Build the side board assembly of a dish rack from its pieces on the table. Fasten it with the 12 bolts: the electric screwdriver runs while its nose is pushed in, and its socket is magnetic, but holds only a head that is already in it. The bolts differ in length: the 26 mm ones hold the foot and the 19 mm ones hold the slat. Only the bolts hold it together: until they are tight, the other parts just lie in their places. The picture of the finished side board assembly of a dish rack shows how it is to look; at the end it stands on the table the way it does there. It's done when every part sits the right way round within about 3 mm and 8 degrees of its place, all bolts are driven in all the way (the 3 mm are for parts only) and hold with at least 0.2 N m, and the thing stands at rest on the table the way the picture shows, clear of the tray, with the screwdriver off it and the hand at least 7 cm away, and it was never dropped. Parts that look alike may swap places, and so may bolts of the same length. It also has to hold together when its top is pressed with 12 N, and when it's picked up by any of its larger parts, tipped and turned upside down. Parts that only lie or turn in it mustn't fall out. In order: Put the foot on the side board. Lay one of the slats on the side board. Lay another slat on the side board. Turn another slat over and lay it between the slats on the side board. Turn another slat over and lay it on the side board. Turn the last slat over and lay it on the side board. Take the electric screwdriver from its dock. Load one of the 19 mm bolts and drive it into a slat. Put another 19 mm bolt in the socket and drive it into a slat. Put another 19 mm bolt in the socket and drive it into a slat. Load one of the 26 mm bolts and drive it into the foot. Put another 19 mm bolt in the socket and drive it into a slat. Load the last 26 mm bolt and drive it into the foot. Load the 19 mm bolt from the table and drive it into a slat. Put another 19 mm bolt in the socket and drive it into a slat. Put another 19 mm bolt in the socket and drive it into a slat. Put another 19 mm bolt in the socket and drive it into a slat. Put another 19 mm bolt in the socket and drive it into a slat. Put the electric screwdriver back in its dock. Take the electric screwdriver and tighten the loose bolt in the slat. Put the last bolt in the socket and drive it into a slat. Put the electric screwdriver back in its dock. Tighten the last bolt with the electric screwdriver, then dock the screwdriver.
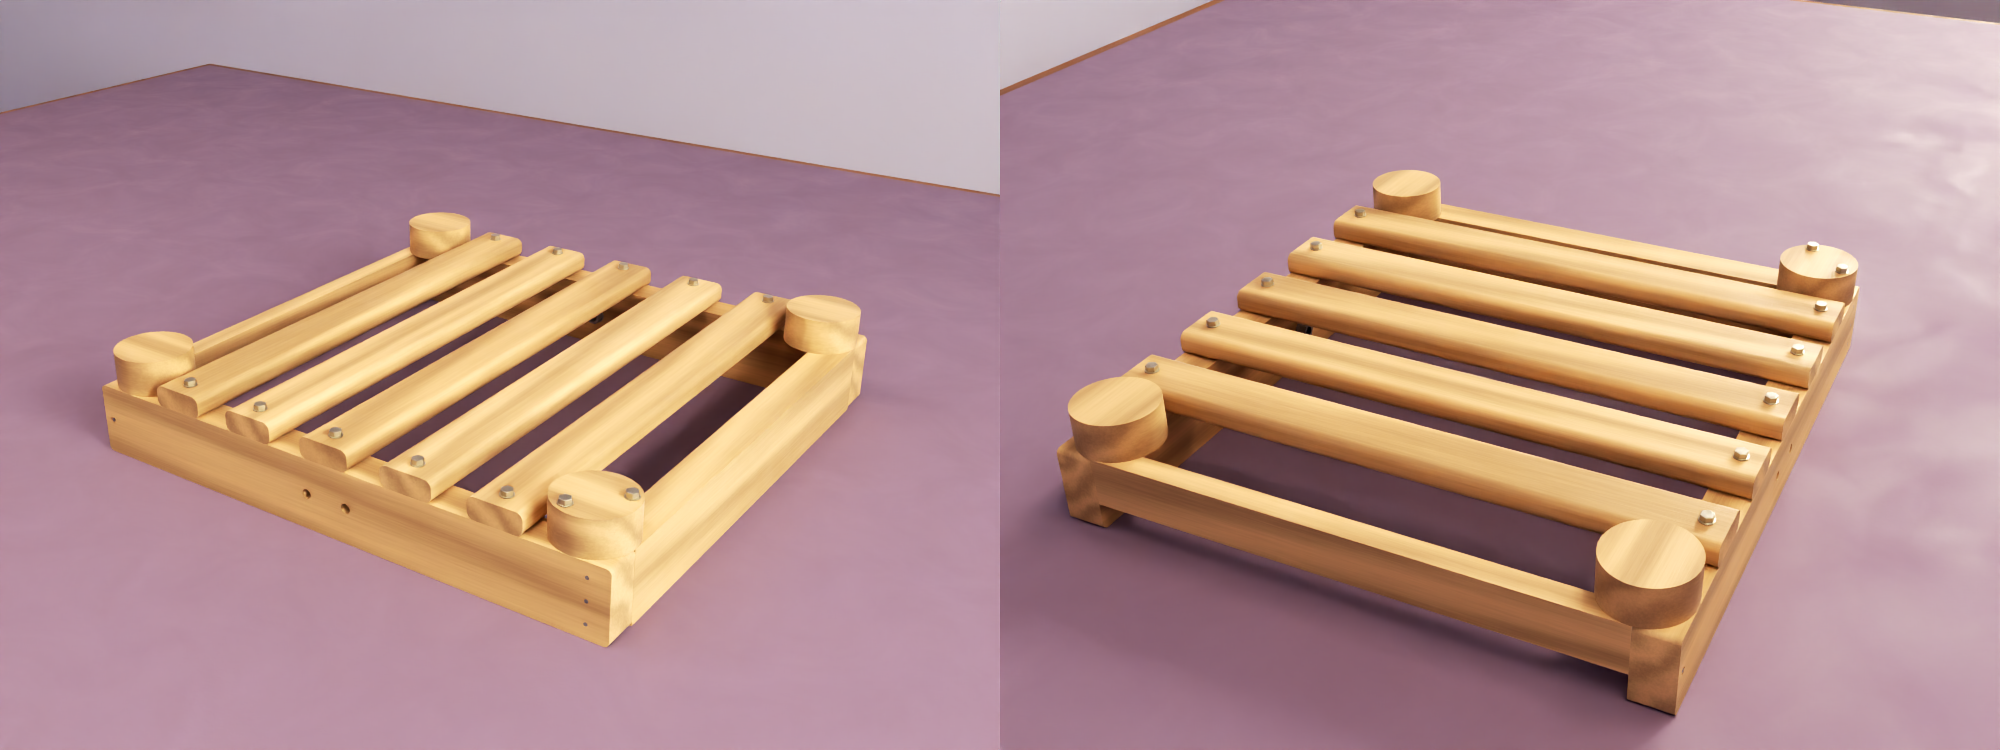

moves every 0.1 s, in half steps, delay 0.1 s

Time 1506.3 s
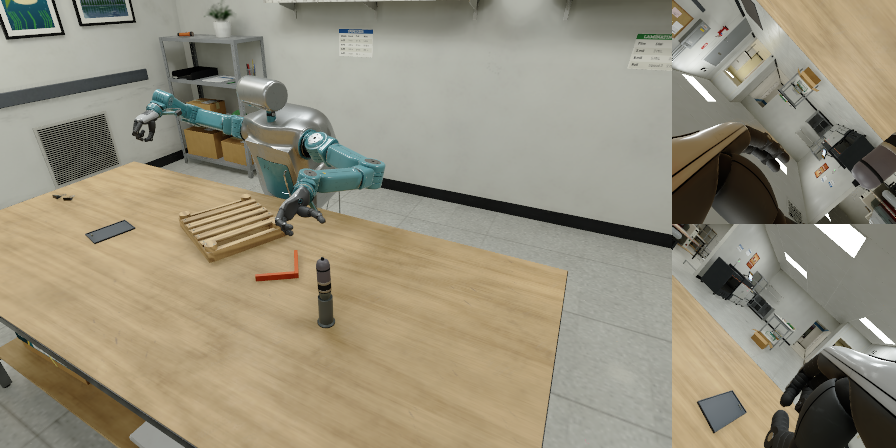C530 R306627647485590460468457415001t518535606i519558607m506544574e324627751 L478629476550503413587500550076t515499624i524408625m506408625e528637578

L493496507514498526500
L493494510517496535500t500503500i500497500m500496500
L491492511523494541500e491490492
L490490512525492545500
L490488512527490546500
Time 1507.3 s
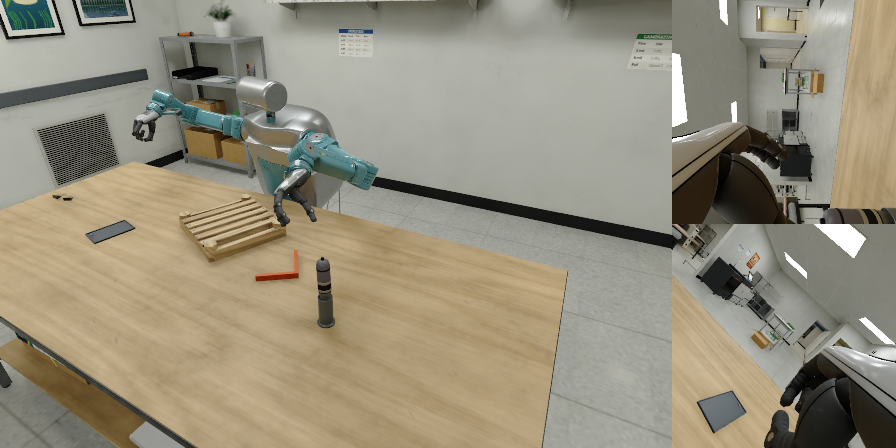C530 R306627647485590460468457415001t518535606i519558607m506544574e324627751 L473628482537568436564531570084t515503624i524404625m507403625e520635573

L490498508530476539500
L492498509531476537500
L492498509533476534500
L492498509534474532500
L490500508535472530500
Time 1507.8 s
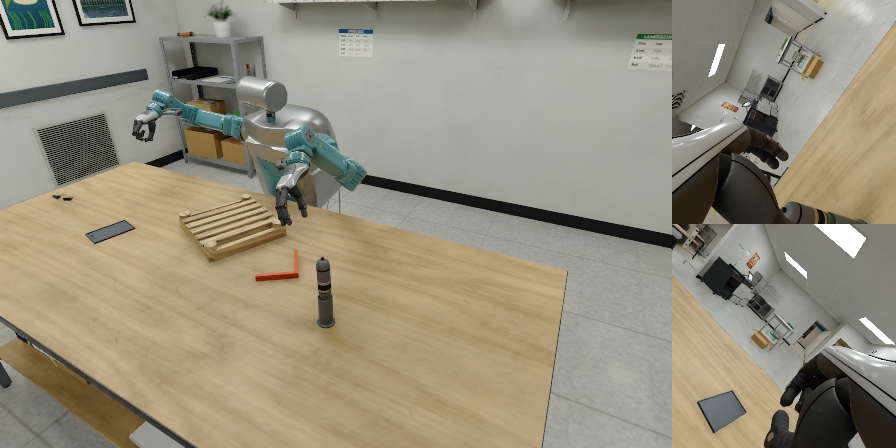C530 R306627647485590460468457415001t518535606i519558607m506544574e324627751 L471628486520592467536525590084t515503624i524404625m507403625e509633567

L493500507535472527500
L494502506531476522500
L495502504524482518500
L496502502517486514500
L496500502510492507500
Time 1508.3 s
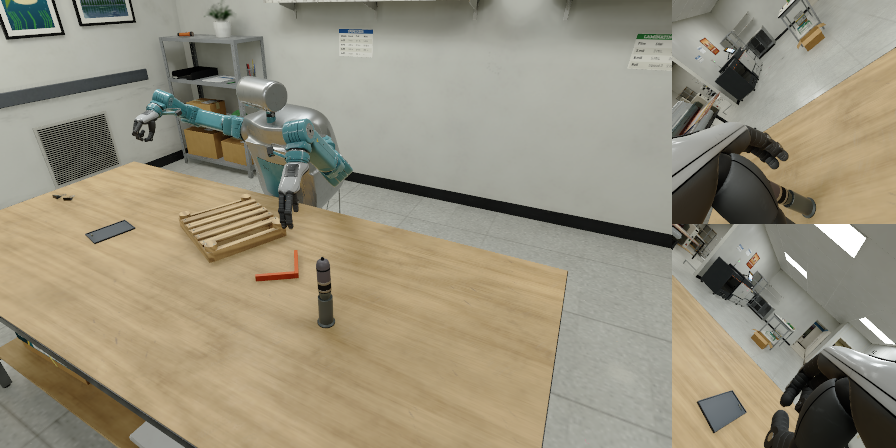C530 R306627647485590460468457415001t518535606i519558607m506544574e324627751 L468629489502600496512503599084t515503624i524404625m507403625e497626564

hold
hold
L500502500500500500500
hold
hold
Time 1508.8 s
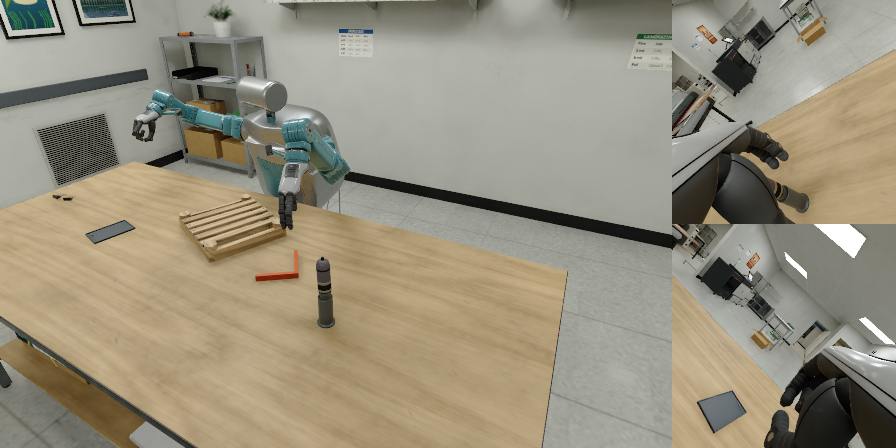C530 R306627647485590460468457415001t518535606i519558607m506544574e324627751 L468629489500600500509500600084t515503624i524404625m507403625e495625564

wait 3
B499504499
B496513495
B493525490
B491537486
L504500498 B489546483
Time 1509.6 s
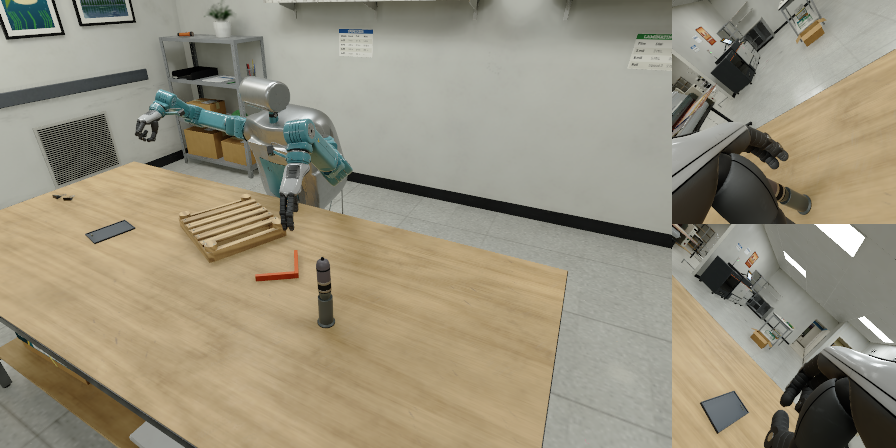C530 R310627647484590460467457416001t518535606i519558607m506544574e330627751 L469629487500600499511501599084t515503624i524404625m507403625e499625561

B486553481
B485558479
B485560478
B485560478
B486557479
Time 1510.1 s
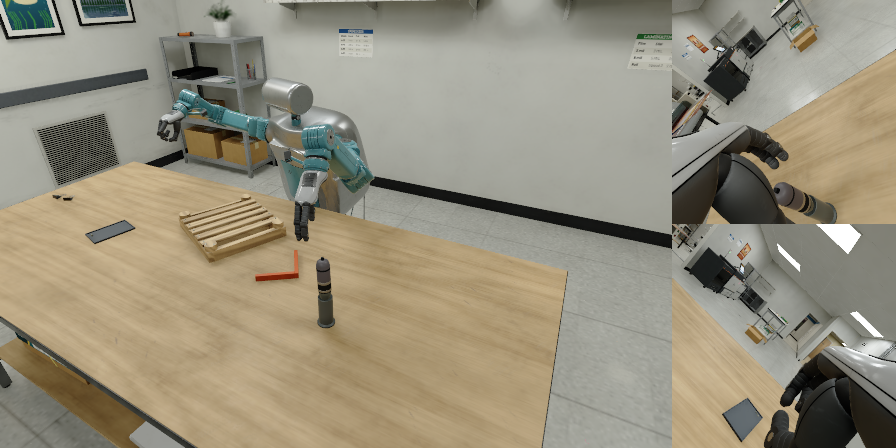C530 R334627644481590461461457419001t518535606i519558607m506544574e361627746 L481629472500600500519500598084t515503624i524404625m507403625e515625544

B487552480
B489545483
B491536487
B493525491
B496513494
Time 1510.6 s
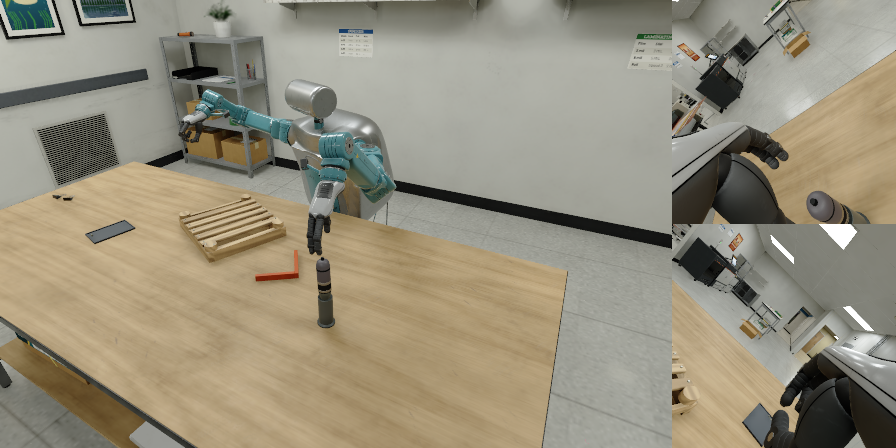C530 R355627640479590463455457421001t518535606i519558607m506544574e389627740 L489629458500600500525500597084t515503624i524404625m507403625e529625528

hold
hold
hold
hold
hold
